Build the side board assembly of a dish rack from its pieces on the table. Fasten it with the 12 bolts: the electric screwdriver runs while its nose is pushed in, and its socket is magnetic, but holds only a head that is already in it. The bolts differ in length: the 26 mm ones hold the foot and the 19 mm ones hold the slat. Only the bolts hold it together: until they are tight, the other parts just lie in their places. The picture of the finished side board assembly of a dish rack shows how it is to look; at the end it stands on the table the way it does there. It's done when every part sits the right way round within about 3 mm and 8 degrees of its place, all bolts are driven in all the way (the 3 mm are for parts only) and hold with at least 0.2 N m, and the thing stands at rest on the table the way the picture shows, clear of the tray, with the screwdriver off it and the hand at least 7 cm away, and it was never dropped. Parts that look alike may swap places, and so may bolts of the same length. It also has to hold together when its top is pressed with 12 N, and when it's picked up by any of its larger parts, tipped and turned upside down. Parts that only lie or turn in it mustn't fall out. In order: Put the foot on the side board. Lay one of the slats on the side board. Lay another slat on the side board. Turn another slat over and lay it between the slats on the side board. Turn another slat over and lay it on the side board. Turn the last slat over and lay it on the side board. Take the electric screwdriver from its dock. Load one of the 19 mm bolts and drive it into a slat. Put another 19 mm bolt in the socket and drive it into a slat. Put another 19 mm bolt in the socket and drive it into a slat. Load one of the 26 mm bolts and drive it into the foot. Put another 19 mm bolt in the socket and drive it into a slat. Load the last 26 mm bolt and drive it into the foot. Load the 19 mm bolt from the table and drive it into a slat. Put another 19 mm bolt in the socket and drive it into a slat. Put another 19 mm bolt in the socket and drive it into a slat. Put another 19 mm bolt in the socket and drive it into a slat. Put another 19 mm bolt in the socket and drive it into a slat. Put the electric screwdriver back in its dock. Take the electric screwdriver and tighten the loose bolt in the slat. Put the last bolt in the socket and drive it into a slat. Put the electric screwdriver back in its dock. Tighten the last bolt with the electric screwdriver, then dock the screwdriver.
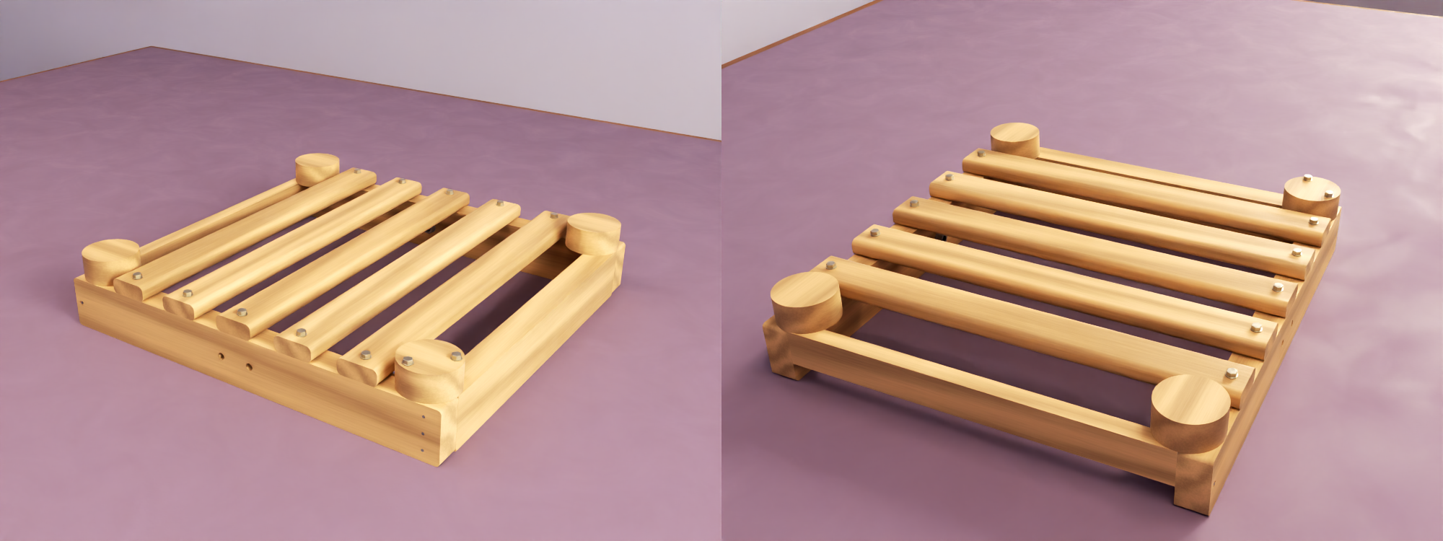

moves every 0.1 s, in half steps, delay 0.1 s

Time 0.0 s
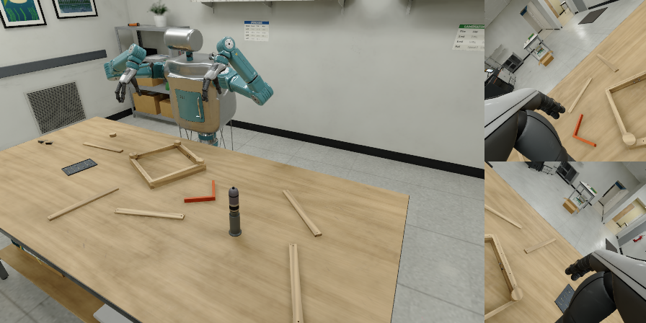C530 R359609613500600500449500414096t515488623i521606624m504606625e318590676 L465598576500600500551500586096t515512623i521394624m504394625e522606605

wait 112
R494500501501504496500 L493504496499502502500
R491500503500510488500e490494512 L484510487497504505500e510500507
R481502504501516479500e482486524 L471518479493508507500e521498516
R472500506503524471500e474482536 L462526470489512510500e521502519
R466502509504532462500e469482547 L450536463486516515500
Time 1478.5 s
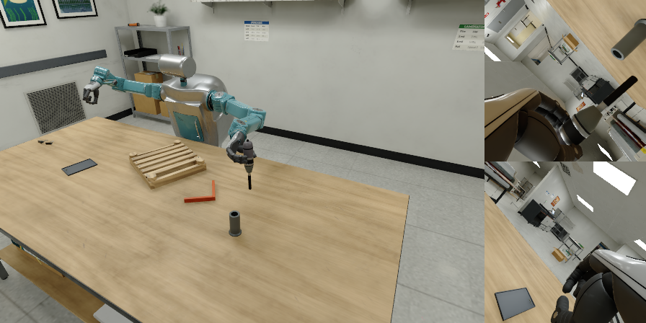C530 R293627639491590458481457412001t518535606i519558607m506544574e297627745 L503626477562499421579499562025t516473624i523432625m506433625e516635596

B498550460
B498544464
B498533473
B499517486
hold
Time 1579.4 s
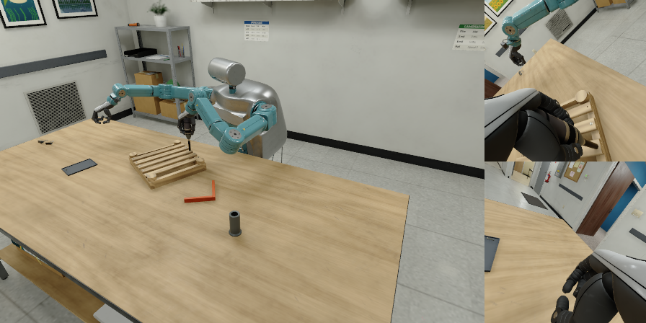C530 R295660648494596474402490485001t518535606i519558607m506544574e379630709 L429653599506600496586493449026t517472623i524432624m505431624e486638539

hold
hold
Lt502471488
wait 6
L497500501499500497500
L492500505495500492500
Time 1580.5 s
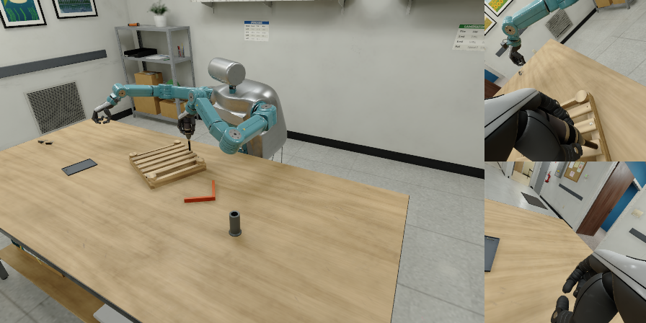C530 R295660648494596474402490485001t518535606i519558607m506544574e379630709 L429653599506600496586493449025t517472623i524432624m505431624e486638539

L491500506495500492500
L495502504t502471489
L500508500
L500520500500500500500
L500526500
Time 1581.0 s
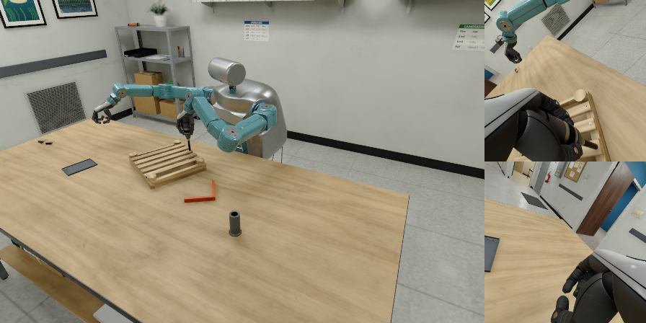C530 R295659648494596474402490485001t518535606i519558607m506544574e379630709 L428654600509599494586489450025t517472623i523432624m505431624e484637541

L498522499m501515493
Lt501470488m501513495
L500524500
Lt501469487
hold
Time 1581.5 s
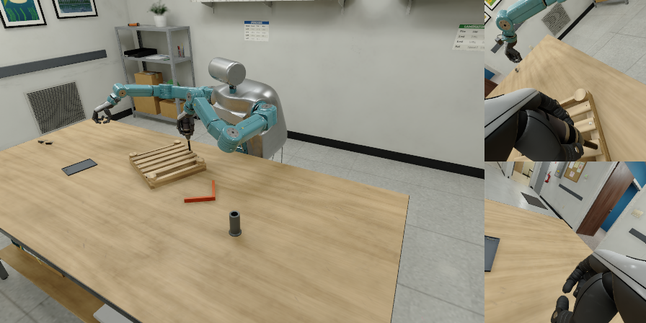C530 R295659648494596474402490485001t518535606i519558607m506544574e379630709 L428654600509599494586489450025t518473623i524433624m505432624e484637541

L498524499
hold
hold
hold
hold
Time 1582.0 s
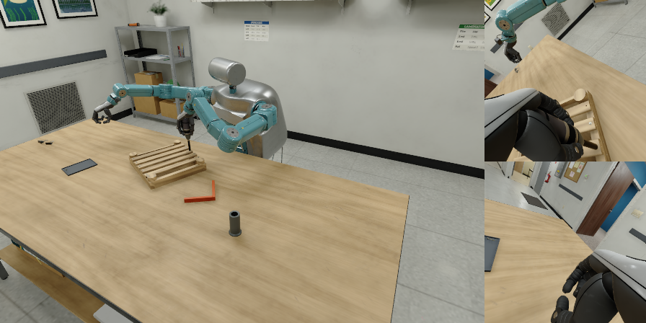C530 R296659648494596474402490485001t518535606i519558607m506544574e378630709 L428654600509599494586489450025t518473623i524433624m505432624e484637541

hold
hold
L498518499
L498502499501496498500
L498486499501494498500
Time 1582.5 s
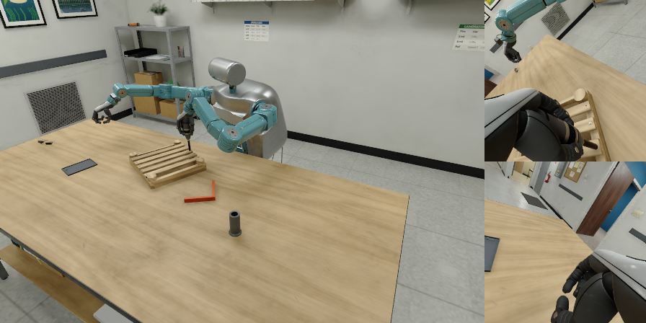C530 R295659648494596474402490485001t518535606i519558607m506544574e379630709 L428654600510599494586488450025t518472623i524433624m505432624e483637541

L498480499500502500500
L498484499501508503500t501470488
L500486500501504503500
L500490500502496501500m501514494
L500492500
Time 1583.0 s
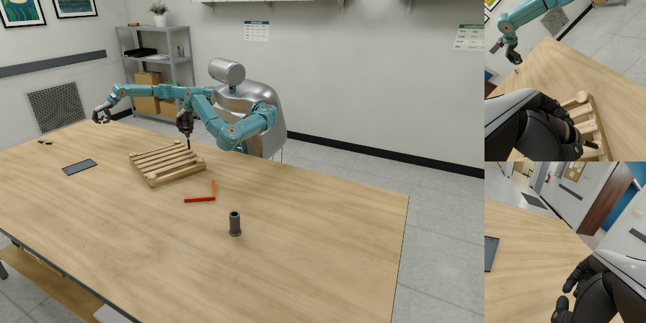C530 R295659648494596474402490485001t518535606i519558607m506544574e379630709 L427651600510599494585488449025t518472623i524432624m505431624e483635541

hold
hold
hold
hold
hold
hold
hold
hold
hold
Lt502470487
hold
hold
Lt502470488
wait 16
Lm499515493
hold
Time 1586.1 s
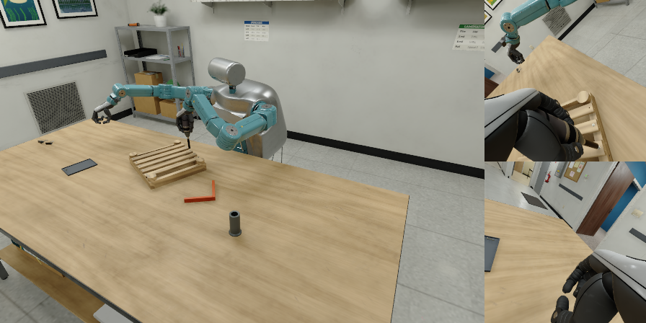C530 R295660648494596474402490485001t518535606i519558607m506544574e379630709 L427650600510599494586489450025t518472623i524432624m506431624e483635541

hold
hold
hold
hold
hold
hold
hold
hold
hold
hold
hold
hold
hold
Lt501471488
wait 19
R500504500
R500514500 L500492500
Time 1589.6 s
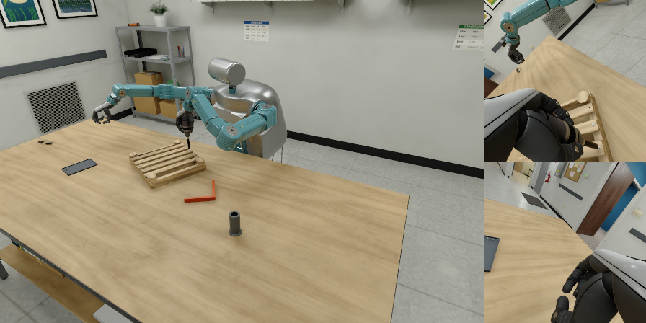C530 R295660648494596474402490485001t518535606i519558607m506544574e379630709 L427650600510599494586489450025t518472623i524432624m504431624e483635541

R502528501 L500486500
R502548501 L500478500
R502562501500502500500 L502472501m501514493
R503568499 L502466501
R501562498e502516504 L502462501t501471488
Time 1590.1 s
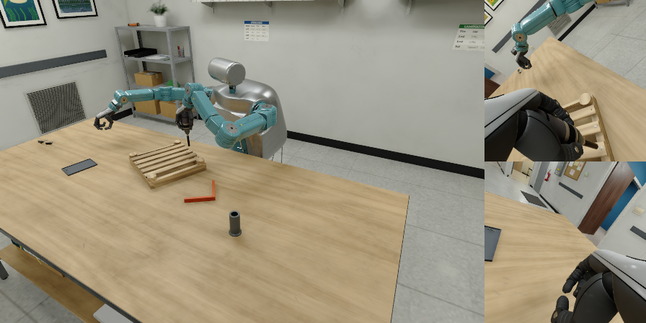C530 R296671648494597475402490486001t518535606i519558607m506544574e379634710 L428646600510599494586489450025t518472623i524432624m505431624e482632542

R500546500 L502460501
R500526500 L502462501498500499500
R500512500 L500470500
L500478500
R500500500 L500486500
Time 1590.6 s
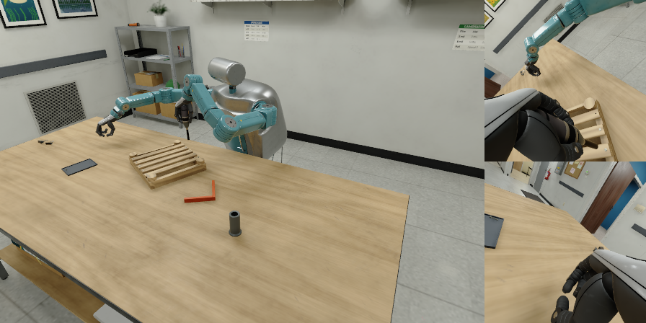C530 R296680648494596475402490486001t518535606i519558607m506544574e379637711 L428637600510599494586488450025t518472623i524432624m505431624e481626543

L500492500
hold
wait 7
B500499501
B501493507
B502482516
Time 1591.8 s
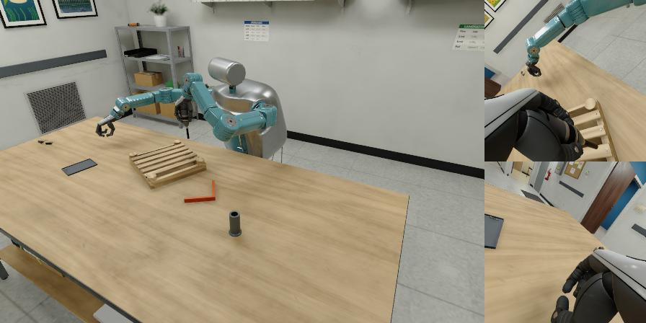C530 R295680648494596475402490486001t518535606i519558607m506544574e379637711 L428636600510599494586488451025t518472623i524432624m505431624e481625544

B503470527
B504461536
B506453543
B507446549
L497498501 B508440555
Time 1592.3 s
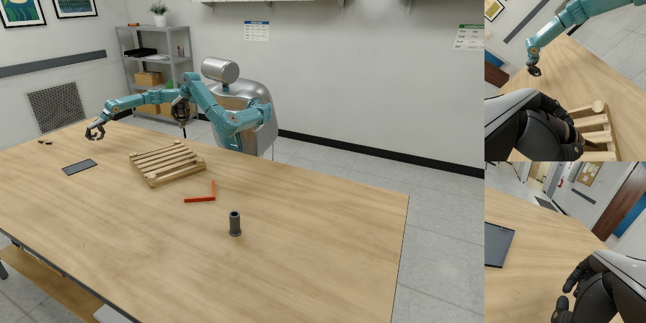C530 R285679632497596474404490473001t518535606i519558607m506544574e362637707 L422636602511599495592488462025t518472623i524432624m505431624e482625552

B509437558
B509437559
B509438558
B509440555
B508444551
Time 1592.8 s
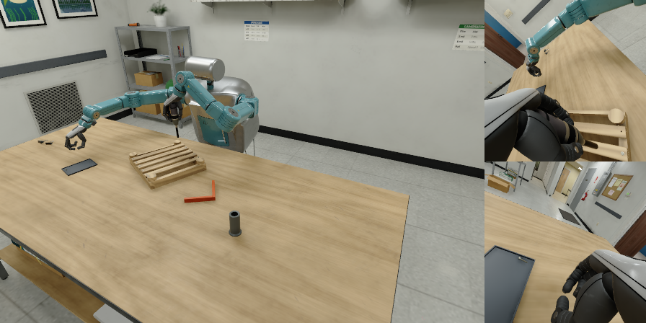C530 R272680603503596474413490452001t518535606i519558607m506544574e331637693 L412636605512599498598488484025t518472623i524432624m505431624e482625569

B506451546
Li498516495 B505459538
B504469529
B502479520
B501489510
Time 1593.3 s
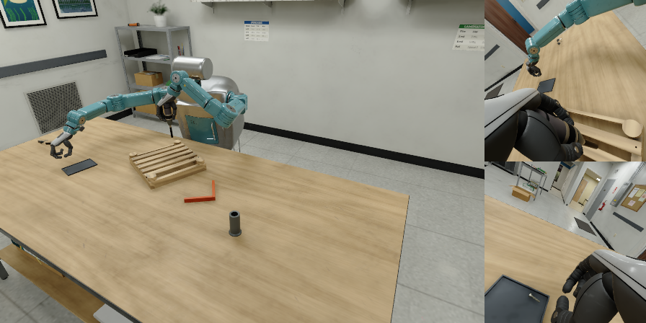C530 R266680583507596475421490440001t518535606i519558607m506544574e310637679 L405636605512599499599488499025t518472623i524432624m505431624e479625581

hold
hold
hold
hold
hold
hold
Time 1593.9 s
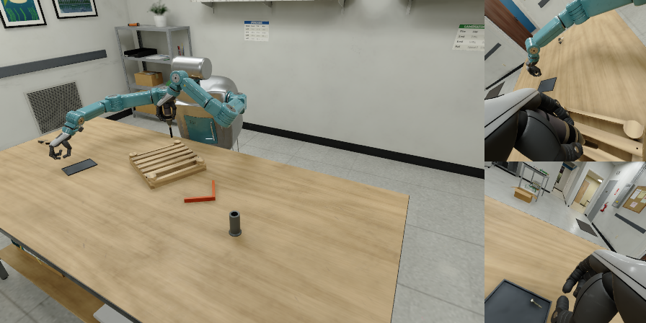C530 R266680581507596475421490439001t518535606i519558607m506544574e308637677 L405636605512599499599488500025t518472623i524432624m505431624e479625582

Li497516495
hold
hold
hold
hold
Lm501515494
hold
hold
hold
hold
Lt502471488
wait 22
Lm500515493
hold
Lt503471488
hold
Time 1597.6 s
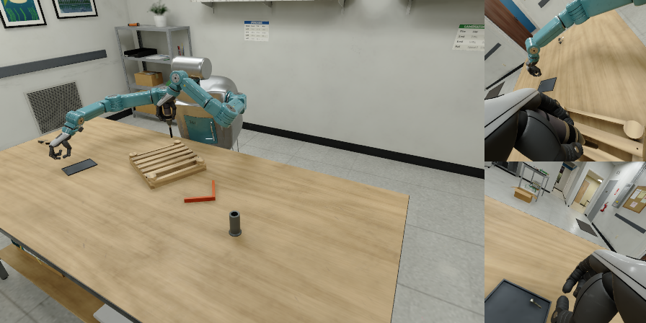C530 R266680581507596475421490439001t518535606i519558607m506544574e308637677 L405636605512599500599488500025t518472623i524432624m506431624e479625582

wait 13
Lt502471489
hold
hold
R501502498
R507510493500502500500
R512518486500504500500
R515526481500504500500
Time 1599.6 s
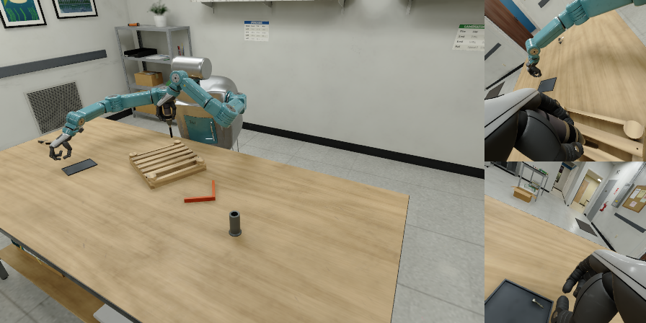C530 R267681580507596475421490440001t518535606i519558607m506544574e308637677 L405636605512599499599488500025t519472623i524432625m506431624e479625582

R513532480500504500500
R509536487500504500500
R506534494500504500500
R503530499
R503526499
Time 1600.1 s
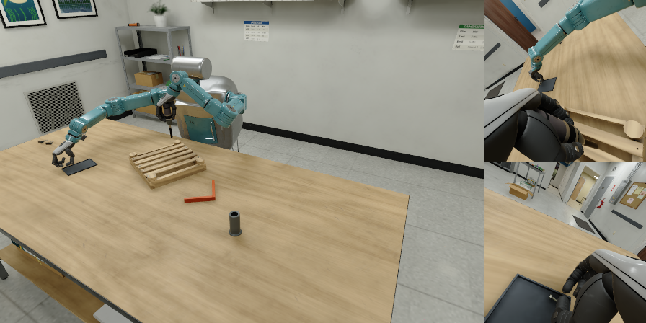C530 R270690577506596475419490443001t518535606i519558607m506544574e309641673 L405636605512599499599488500025t519472623i524432625m506431624e479625582

R501520498
R500514500
R500508500
Ri499501501
Ri499501502
hold
Rt500499501i499502502
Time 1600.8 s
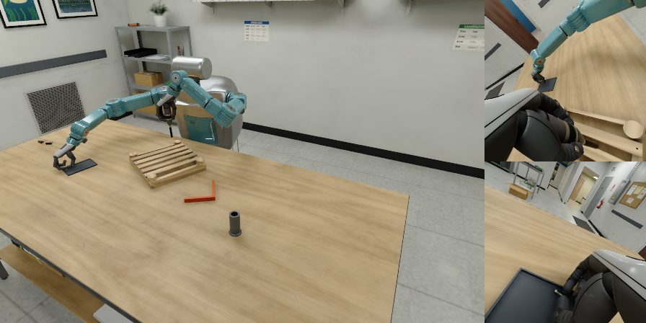C530 R270692577506596474419489443000t518535606i518558607m506544574e310642672 L405636605512599499599488500025t519472623i524432625m506431624e479625582

hold
hold
hold
Ri499503503
Lt501472488
Ri499504503
hold
hold
hold
Ri499504503
hold
Ri499505503
hold
hold
hold
hold
Ri499505503
Lt501472489
Ri499506503
hold
hold
Ri498506503
hold
hold
Rt499500500
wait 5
Rt501500500
Ri498506504
hold
hold
Ri498507503
hold
hold
hold
hold
Ri498507504
R498506499i499506503
Rt500504500i500497501
Ri501496501
Ri501496500
Rt500502500i501496500
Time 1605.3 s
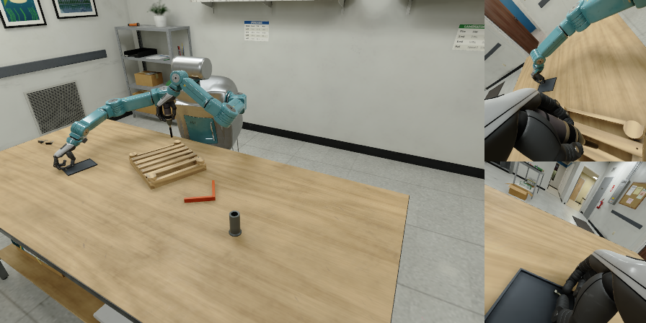C530 R270692577506596474419489443000t518538606i519556608m506544574e310642673 L405636605512599499599488500025t518472623i524432625m506431624e479625582

R502500501t500503500i500496500
hold
Rt500499500i499500500
Rt500501498i500498498m500500499
Rt500503497i501496497m500500497
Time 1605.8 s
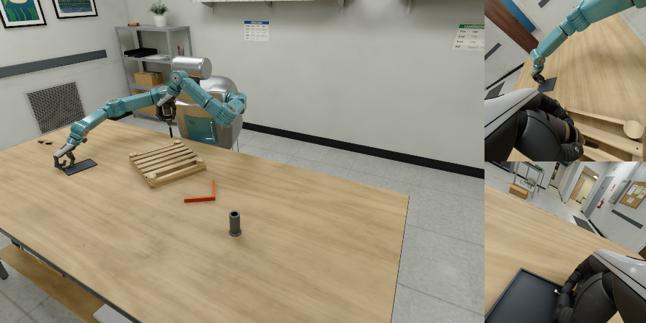C530 R270692577506596474419490443000t518540607i519553608m506543574e310642673 L405636605512599499599488500025t518472623i524432625m506431624e479625582

R500504500
Rt500504498m500500497
Rm500500497
R500504500m500500497
R498506499m500500497
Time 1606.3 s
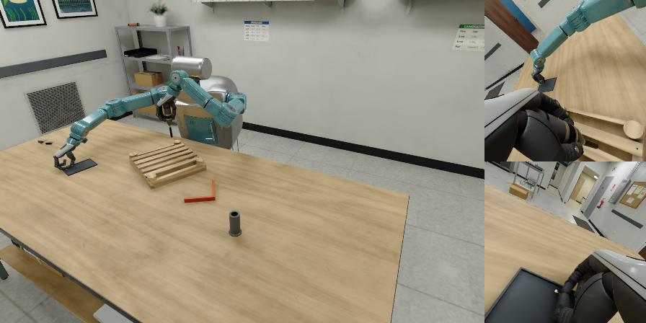C530 R270693577506596474419490443000t518539606i519552607m507544569e310642673 L405636605512599499599488500025t518472623i524432625m506431624e479625582

Rm500500497
R500508500m500500497
R500504500m500500497
R500498500m500500497
R498490499m500501498
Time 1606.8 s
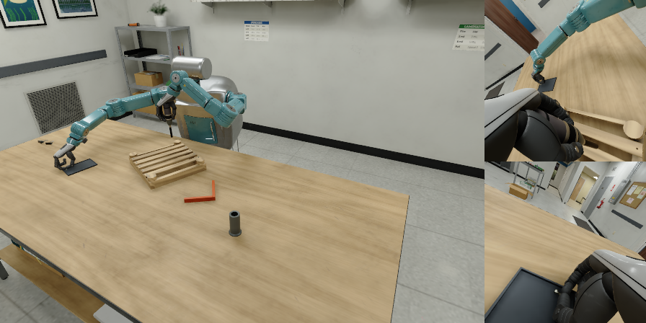C530 R270693577506596474419490443000t518539606i519552607m507544565e310643673 L405636605512599499599488500025t518472623i524432625m506431624e479625582

R500482500
R500478500m500501499
R500478500
R500484500
R502492501
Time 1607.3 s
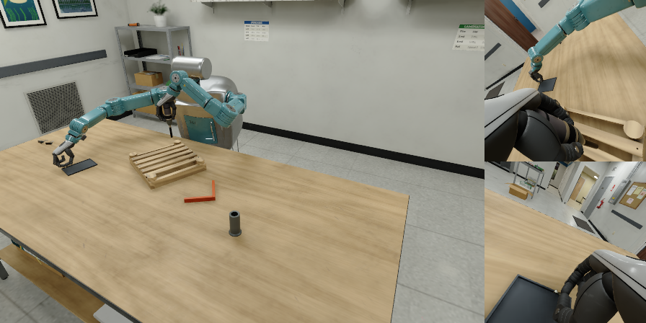C530 R270688577506596474419490443000t518539606i519552607m507545563e309641673 L405636605512599499599488500025t518472623i524432625m506431624e479625582

Ri501496498
R500500500
hold
hold
hold
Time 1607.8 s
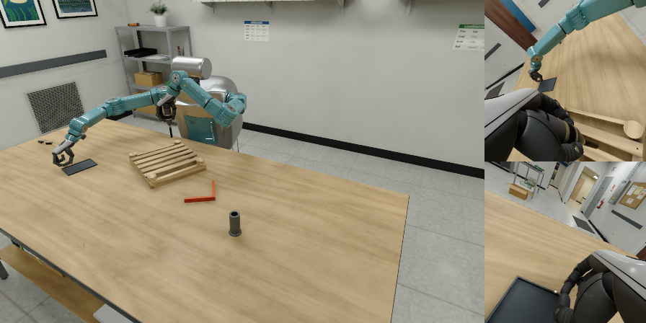C530 R270688577506596474419490443000t518539606i520552608m507545563e309641673 L405636605512599499599488500025t518472623i524432625m506431624e479625582

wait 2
R502498501 L494496501501500503500
R502494501 L489494502503502507500
R505490503498498499500 L478490505505504515500
R510490507499496497500 L464488508507504522500
R516488513499494494500 L449488512509506530500
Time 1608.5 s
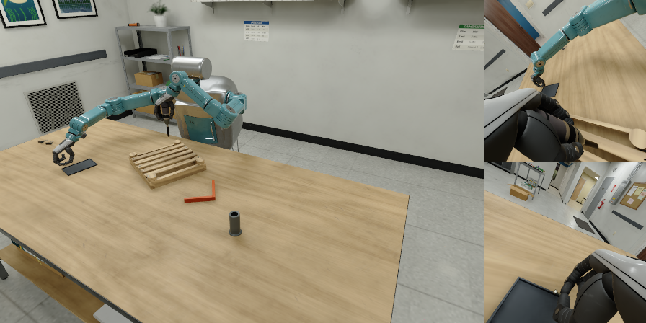C530 R271686577507596474419490442000t518539606i520552608m507545563e309640674 L401635606505600502600496498025t518472623i524432624m506431624e478626582

R522484517498492492500 L435488515511508538500
R528480523497492491500 L423488519512508544500
R531476525496490488500e488486540 L413490520513508549500
R538476530494488487500 L410498520512510551500
R546474535495486485500 L416508519512508548500
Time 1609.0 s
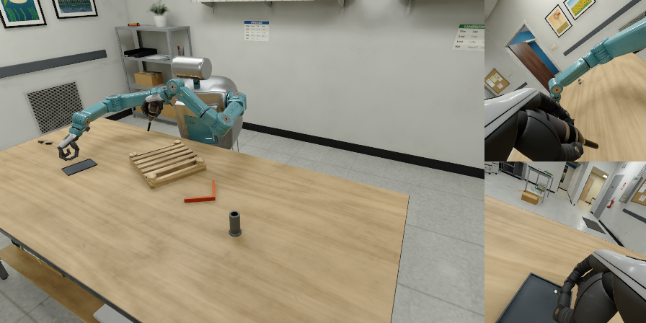C530 R278681582517595472423495436000t518539606i520552608m507545563e306638682 L380632610468594513594533492025t518472623i524432624m506431624e473638583

R553474539494484484500 L429514518510508540500
R558474543492482480500 L440518518506506530500
R564474549490480479500 L452520514505504522500
R568472557489480476500 L465518510503502514500
R573472560488478475500t501504498 L478512505502500508500
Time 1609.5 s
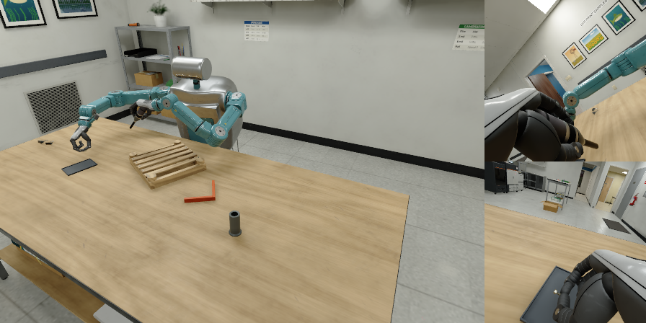C530 R294674594535588469434501425000t518539606i520552608m507545563e304637697 L362636615444580522580559490025t518472623i524432624m506431624e465654589

R579476559488478475500 L489508502
R577482558488478475500 L496504502
R572484554485480476500 L499502502
R567486551485482478500
R565488547487482480500 L500498500
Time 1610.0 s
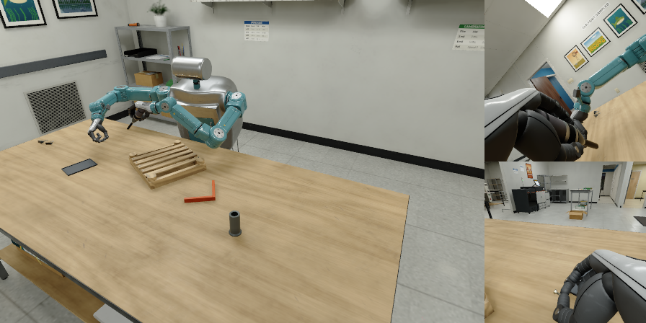C530 R314668609558574468449503414000t518539606i520552608m507545563e306634716 L360638616442578522579561491025t518472623i524432624m506431624e464657590

R560490544489484481500
R554494542488486482500
R548496536488488485500
R541496529492490487500
R534496525493492488500
